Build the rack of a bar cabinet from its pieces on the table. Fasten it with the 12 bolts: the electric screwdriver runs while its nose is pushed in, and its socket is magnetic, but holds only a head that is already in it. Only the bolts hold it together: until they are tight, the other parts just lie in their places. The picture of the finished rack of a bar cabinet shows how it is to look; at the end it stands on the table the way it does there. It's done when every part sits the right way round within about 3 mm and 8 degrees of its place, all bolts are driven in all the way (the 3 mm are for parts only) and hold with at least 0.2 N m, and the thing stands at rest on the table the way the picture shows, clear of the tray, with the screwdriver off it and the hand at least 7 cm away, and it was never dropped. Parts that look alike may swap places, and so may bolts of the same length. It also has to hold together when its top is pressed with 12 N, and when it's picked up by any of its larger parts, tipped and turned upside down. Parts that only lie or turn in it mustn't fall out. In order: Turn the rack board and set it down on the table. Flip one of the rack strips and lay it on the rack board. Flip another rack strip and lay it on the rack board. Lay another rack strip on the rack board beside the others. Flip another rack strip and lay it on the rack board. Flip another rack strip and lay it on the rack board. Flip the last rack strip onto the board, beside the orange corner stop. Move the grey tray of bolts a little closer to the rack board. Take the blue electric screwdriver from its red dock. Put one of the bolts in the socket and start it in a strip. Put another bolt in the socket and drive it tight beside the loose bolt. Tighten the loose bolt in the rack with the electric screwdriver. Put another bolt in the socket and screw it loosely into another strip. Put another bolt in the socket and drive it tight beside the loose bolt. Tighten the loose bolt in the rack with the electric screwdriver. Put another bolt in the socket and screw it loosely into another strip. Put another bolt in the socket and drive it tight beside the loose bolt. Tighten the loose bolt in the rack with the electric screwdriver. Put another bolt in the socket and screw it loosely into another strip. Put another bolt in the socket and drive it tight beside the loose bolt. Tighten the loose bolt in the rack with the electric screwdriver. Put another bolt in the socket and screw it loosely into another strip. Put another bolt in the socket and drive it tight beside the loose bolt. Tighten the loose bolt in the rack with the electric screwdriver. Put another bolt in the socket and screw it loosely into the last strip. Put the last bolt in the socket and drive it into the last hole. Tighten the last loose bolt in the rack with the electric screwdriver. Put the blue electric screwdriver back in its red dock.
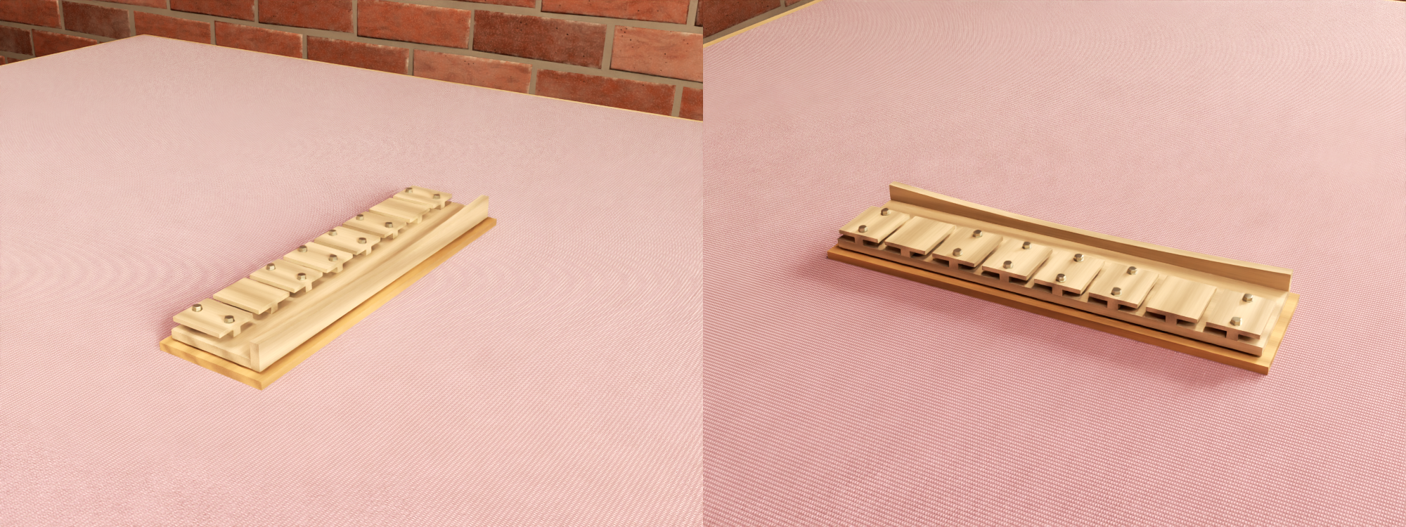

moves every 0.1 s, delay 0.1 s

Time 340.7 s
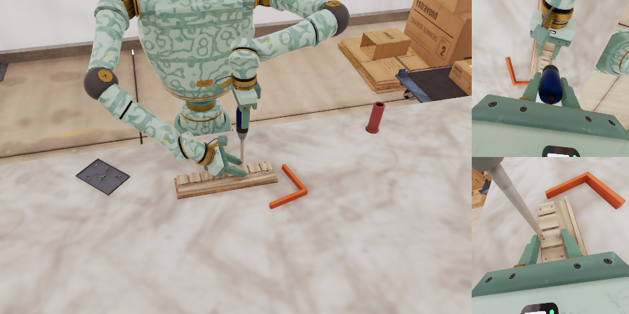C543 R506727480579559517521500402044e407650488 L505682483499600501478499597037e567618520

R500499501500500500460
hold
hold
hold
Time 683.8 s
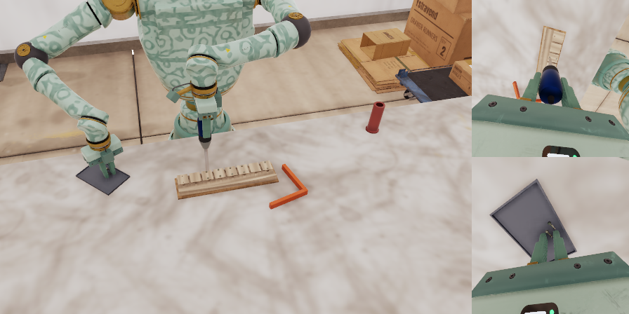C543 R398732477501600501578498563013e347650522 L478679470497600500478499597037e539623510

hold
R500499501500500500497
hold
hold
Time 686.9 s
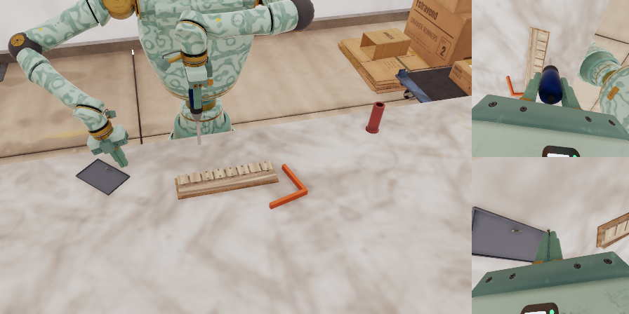C543 R411724480532595494594469516002e342645527 L472665484497600500477499597037e540610511

R534493508515535471500 L496503510
R534493508518533470500 L498508505
R534492507520531470500 L499506501
R533490508523528470500 L500502500
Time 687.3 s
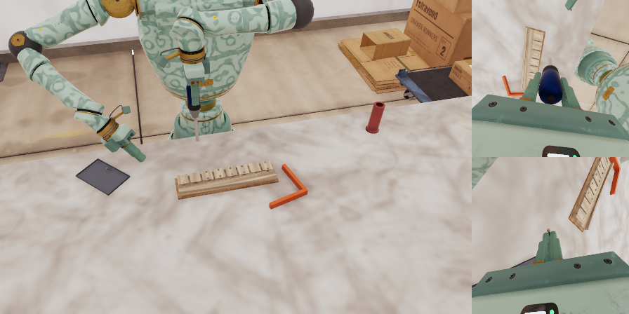C543 R426721483564576487567437461002e340646531 L470665488497600500477499597037e540609511

R532490508525525470500
R533490508528522469500
R532490509529519469500
R531490509531516469500e519550531
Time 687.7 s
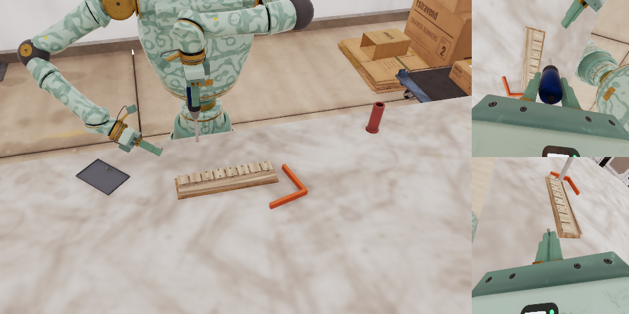C543 R442716487588544482509446416002e342654535 L470666488497600500478499597037e540610511

R531490508531513468500e528557539
R533491506529509471500e536554535
R536492503524505477500e539546525
R538494500515502486500e537535512
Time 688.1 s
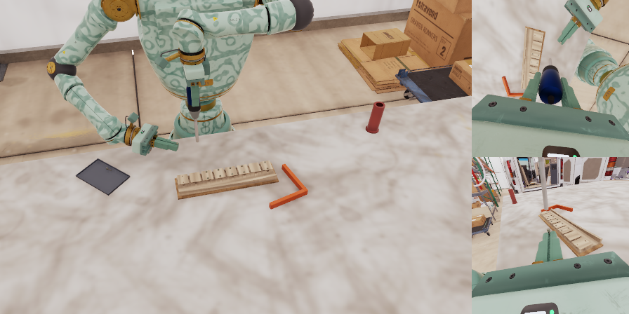C543 R457712490597511478479491403002e353676549 L470666488497600500478499597037e540610511

R537497497
R529498496
R518500497
R508500499
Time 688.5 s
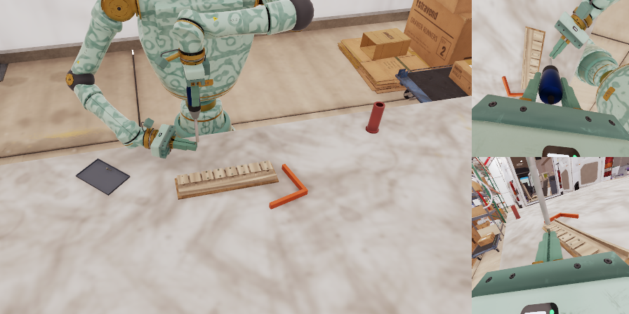C543 R470711489597505478478501402002e366687550 L470666488497600500478499597037e540610511

hold
hold
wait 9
L500499501
L500501501
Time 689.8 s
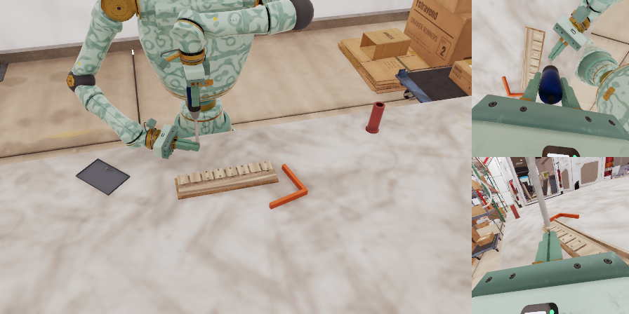C543 R472711488597506478478501402002e367687548 L470666488497600500478499597037e540610511

L501504502
L501505502
L501504501
L500503500
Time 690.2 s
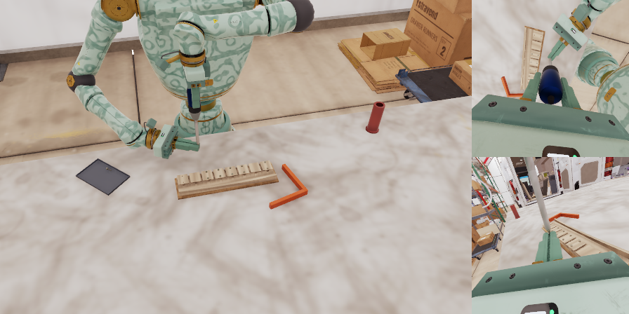C543 R472711488597506478478501402002e367687548 L470668489497600500478499597037e540611511

L500504500
L500506501
L501507501
hold
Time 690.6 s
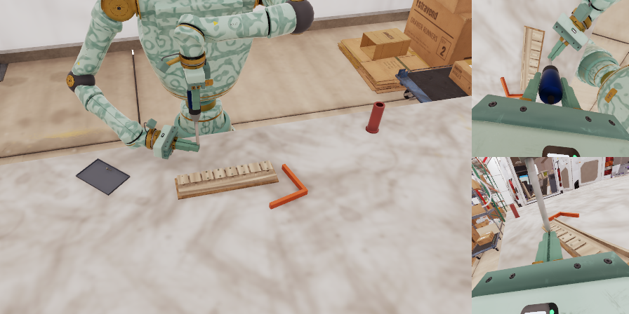C543 R471712488597506478478501402002e367687548 L470669489497600501478499597037e540612511

hold
hold
hold
L500500501
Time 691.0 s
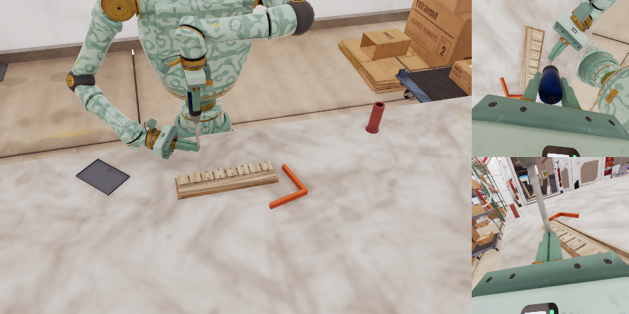C543 R472711488597506478478501402002e367687548 L471670489497600501478499597037e540613511

L500498501
L500498501
hold
hold
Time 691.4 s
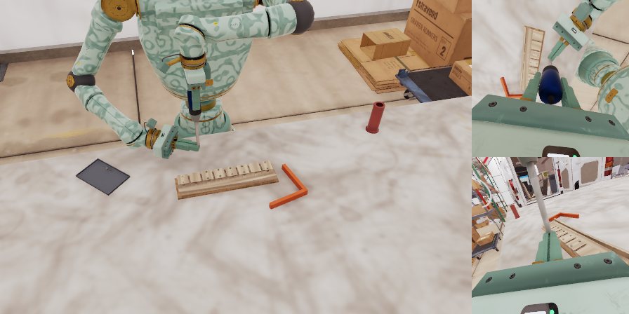C543 R472711488597506478478501402002e367687548 L471670489497600500478499597037e540612511

hold
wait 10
R500499501500500499540
R500499501500500500540 L500499500
R500500501500500500540 L500497500
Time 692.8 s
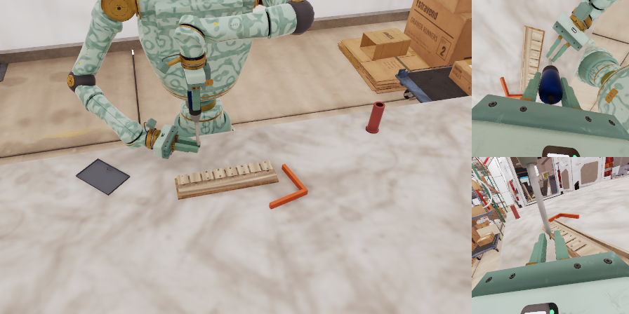C543 R472711489597505478478501402032e367687548 L471670489497600501478499597037e540612511

R495501498 L499493498
R488503494 L497489494
R485504490500497505500 L494491488
R487506486500492513500 L490497483
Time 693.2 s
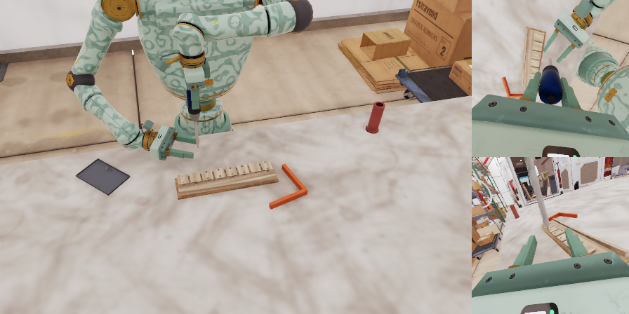C543 R468712487598506479479501402056e366687549 L470667487497600501478499597037e539611511

R489508483500488518500 L490503480
R489508482499487519500 L491505479
R489507483499487519500 L492505480
R488507483500486519500 L492505481
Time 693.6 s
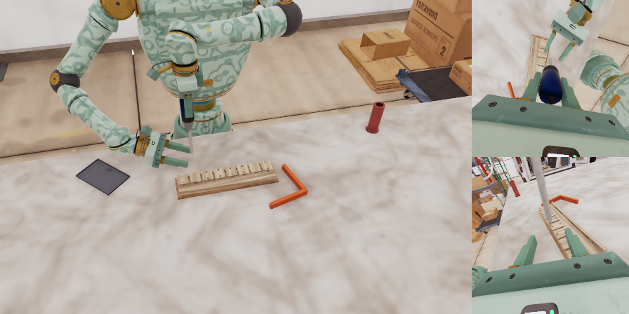C543 R464715481596527493493497400056e361677532 L466669479497600501478498597037e532613510

R487508483500486519500 L491507480
R487508482500485519500 L490508480
R490509483500488515500 L490512482
R494510485500494508500 L492517484
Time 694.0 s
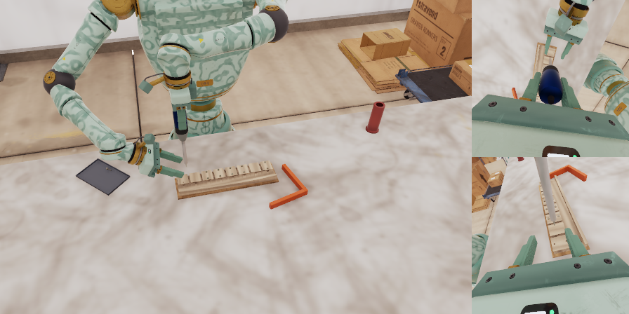C543 R458719472582555514518499402056e364668516 L462673469497600501478498597037e524617509

R498510491500498503500 L494519489
R500508496500499502500 L496515495
R502505500 L499508500
hold
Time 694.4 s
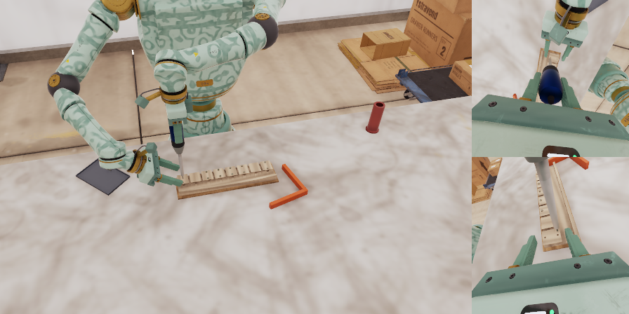C543 R457723468579559518522500402056e369668511 L459680465497600500478499597037e517623510

hold
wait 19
R500499501500500500494
R502501502 L500499501
R504505503499500499491 L501501501
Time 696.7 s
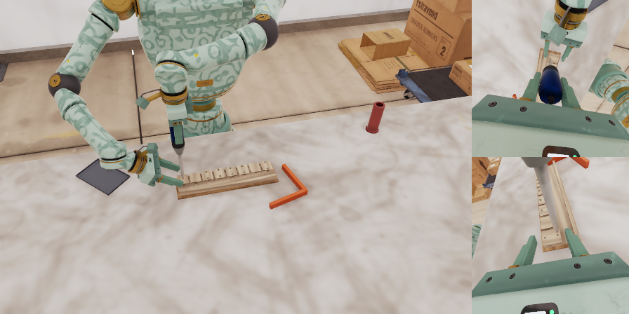C543 R457724468579559517522500402056e369668511 L460681465497600500478499597037e517623510

R505507503
R504506502 L501500501
R502504501
hold
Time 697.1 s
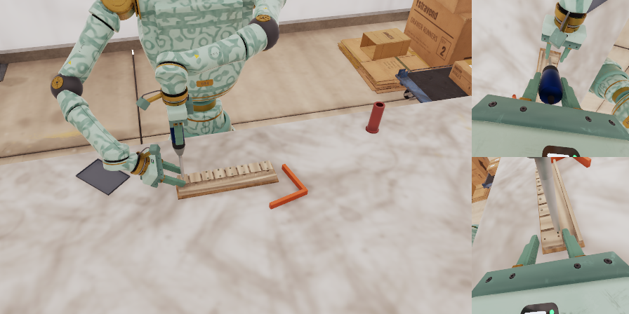C543 R459726469579558517522499402047e371670512 L460682465497600500478499597037e518624510

R500500500
R500499500500500500460
R500499500500500500460
R500499501500500500490
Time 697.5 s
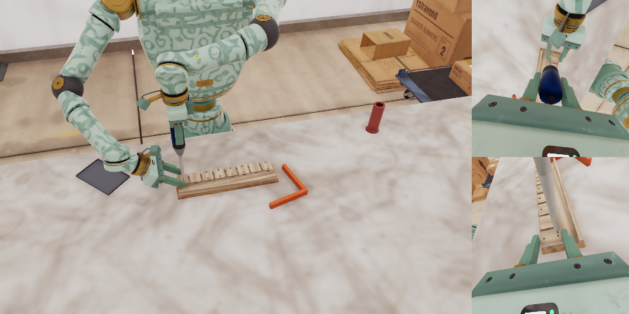C543 R459727469579558517522499402039e371670512 L460682465497600500478499597037e518624510

R500499501500500500490
R500499501500500500490
hold
hold
R500500500
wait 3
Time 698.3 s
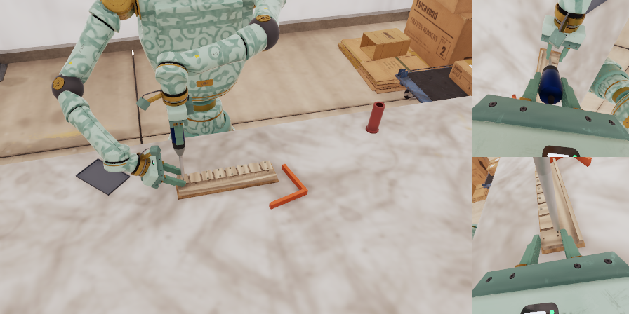C543 R459727469579558517522499402040e371670512 L460682465497600500478499597037e518624510

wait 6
R500499500500501500500
R500499500500502500500
R500499500
hold
hold
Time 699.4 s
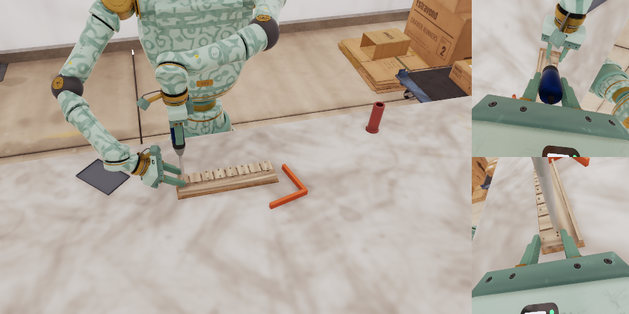C543 R459727469580558516520499402040e371670512 L460682465497600500478499597037e518624510

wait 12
L499501500
L499507500
L499508501
hold
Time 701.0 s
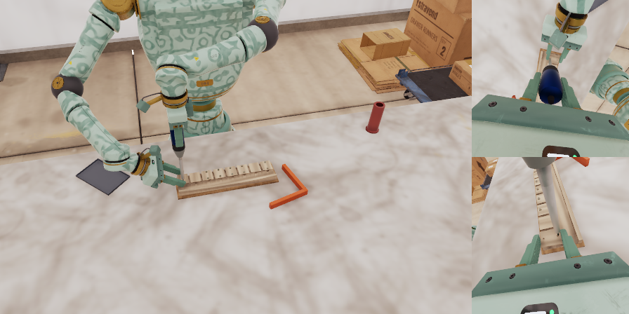C543 R459727469580558516520499402040e371670512 L460684465497600500478499597037e517625510

hold
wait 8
L500499501
L500497501
hold
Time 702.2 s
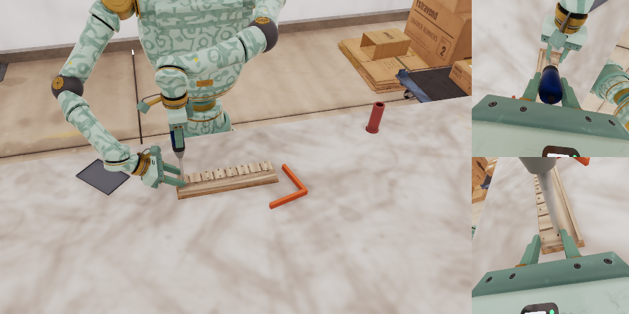C543 R459727469579559516520500402040e371670512 L460684465497600500478499597037e517625510

L500497501
hold
hold
hold
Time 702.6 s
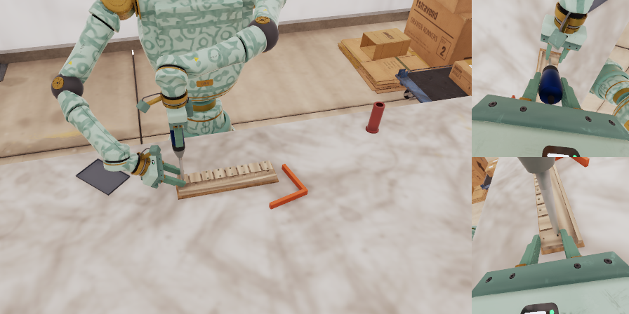C543 R459727469580558516520499402040e371670512 L460684465497600500478499597037e518625510

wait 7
L500500501
L499502502
hold
hold
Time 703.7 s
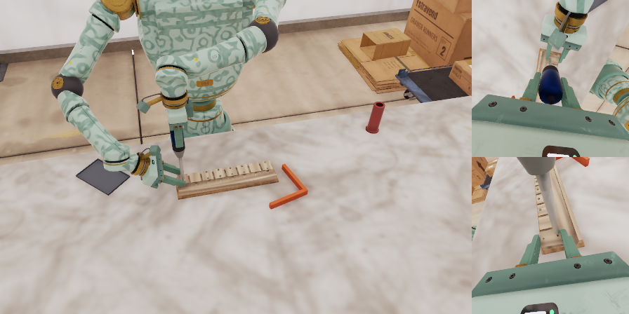C543 R459727469580558516520499402040e371670512 L459684465497600500478499597037e518626510

hold
hold
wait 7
L500500501
L500502501
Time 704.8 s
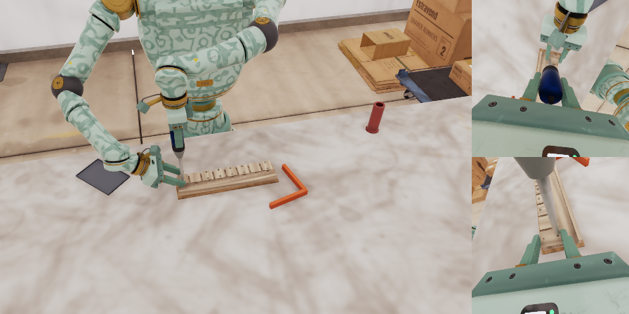C543 R459727469580558516520499402040e371670512 L459685465497600500478499597037e517626510

L500503501
L500502501
L500502501
L500502501
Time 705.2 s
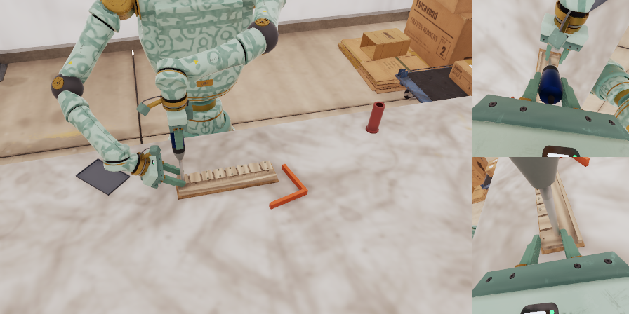C543 R459727469580558516520500402040e371670512 L459686465497600500478499597037e517627510

L500502501
L500503501
hold
hold
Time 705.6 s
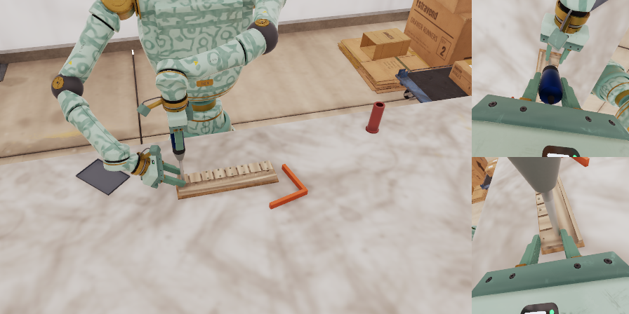C543 R459727469580558516520499402040e371670512 L459687465497600500478500597037e517627510

L500502501
hold
L500503501
hold
hold
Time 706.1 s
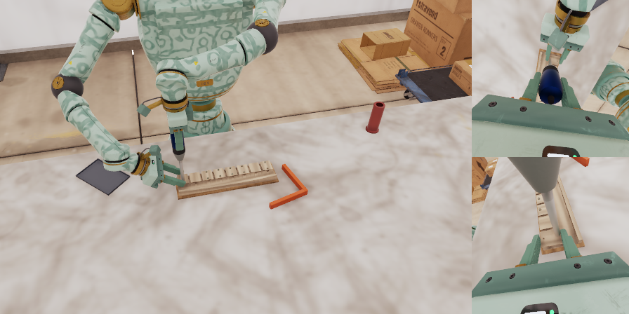C543 R459727469580558516520499402040e371670512 L459687465497600500478499597037e517627510

hold
hold
hold
hold
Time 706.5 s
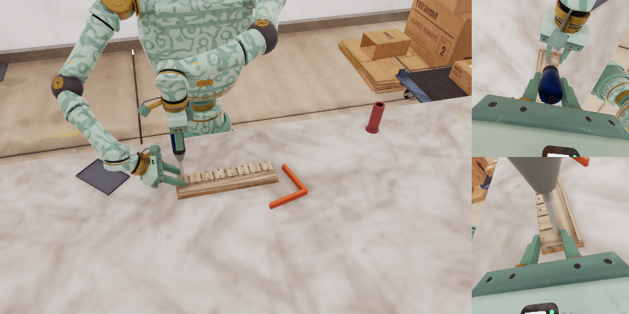C543 R459727469580558516520499402040e371670512 L459687465497600500477500597037e517627510

hold
hold
L500502501
Le499521502
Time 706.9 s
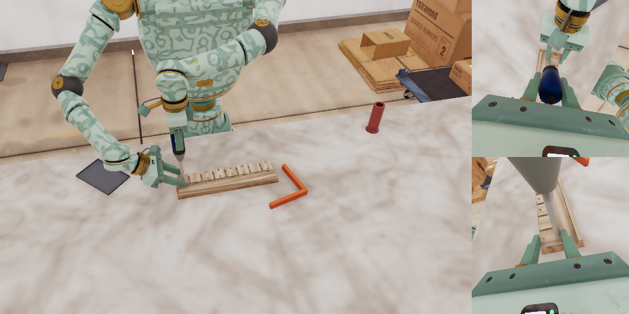C543 R459727469580558516520499402040e371670512 L459687465497600500477500597037e517627510

L500501501
L501498501501500501500
L501493501
L500490501
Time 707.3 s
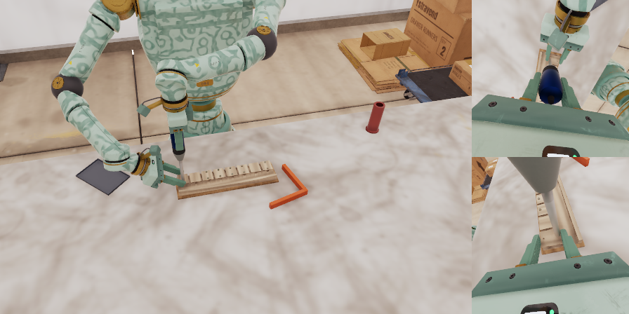C543 R459727469580558516520499402040e371670512 L459687465497600500478499597037e517632510

L499487501
L500487501
L500487500
L501488500
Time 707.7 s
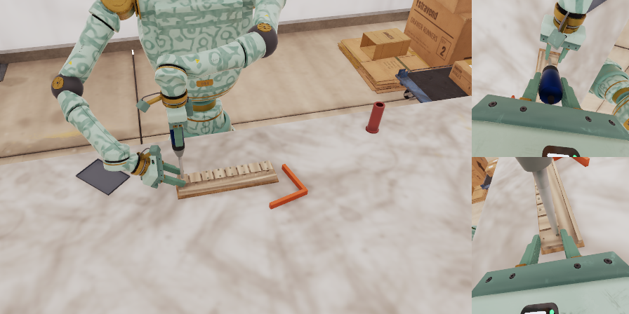C543 R459727469580558516520499402040e371670512 L459683466497600501478499597037e517630510

R500500500500500500514 L500489501
L500493501
hold
R500499501
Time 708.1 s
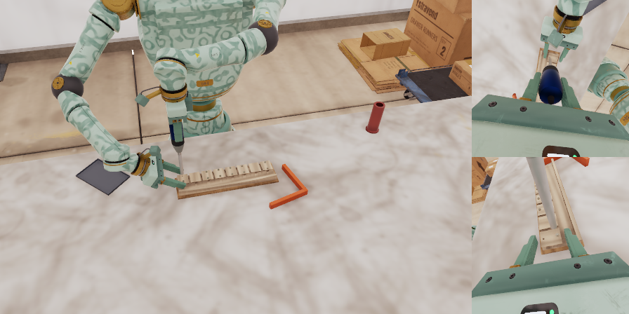C543 R459727469580558516520500402054e371670512 L459679466497600501478499597037e517627510

hold
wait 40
R500499500
R497494500
R494489499
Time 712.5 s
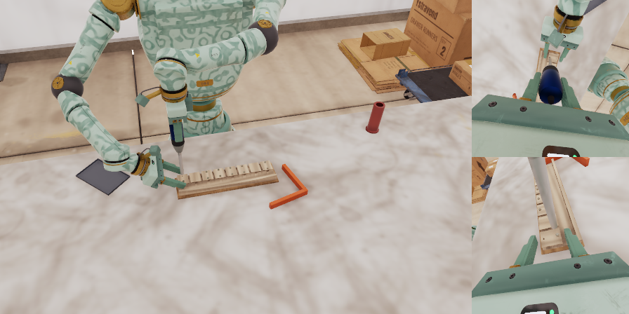C543 R459727469580558516520500402054e371670512 L459679466497600501478499597037e517628510

R487486497
R480485496
R469481495
R461477495498499500460
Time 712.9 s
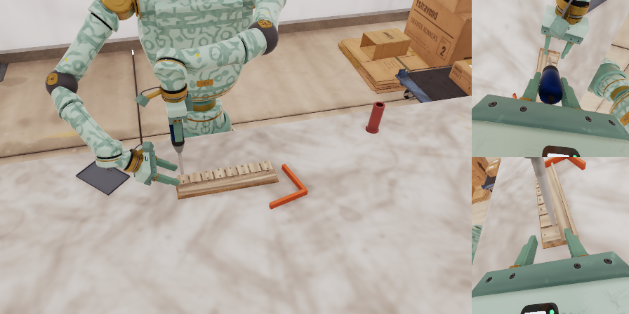C543 R453721468580559516520499402054e366667512 L459679465497600501478499597037e517628510

R460483500490490500460
R465491507481478501480
R468498512475469501500
R471502514472464500500
